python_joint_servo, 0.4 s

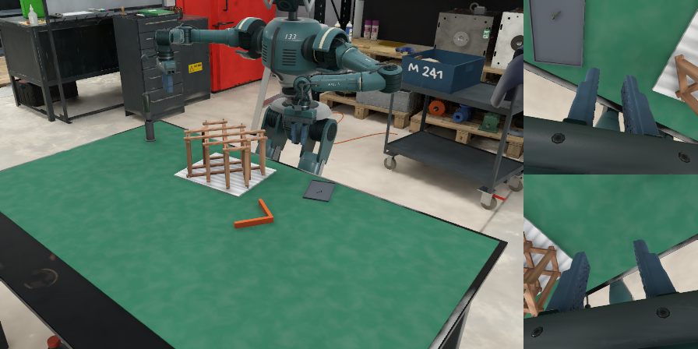R joints 87 66 -79 104 91 -98 58, 441 -340 280, 1 0 -100, -35 -94 0, 46. L joints 69 72 -81 131 72 -84 -106, 351 282 180, 10 4 -99, 26 -96 -1, 24. Torso joints 435. Base. Camera 1646 1192 821, -69 -58 -44, -64 76 1
right.servo_j([1.518, 1.157, -1.386, 1.816, 1.580, -1.708, 1.015])
right.gripper.move(0.046)
left.servo_j([1.209, 1.265, -1.419, 2.282, 1.252, -1.474, -1.851])
left.gripper.move(0.024)
torso.move(0.435)
base.move(0.000, 0.000, 0.000)

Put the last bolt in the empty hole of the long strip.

left.servo_j([1.057, 1.440, -1.512, 2.346, 0.884, -1.149, -2.004])
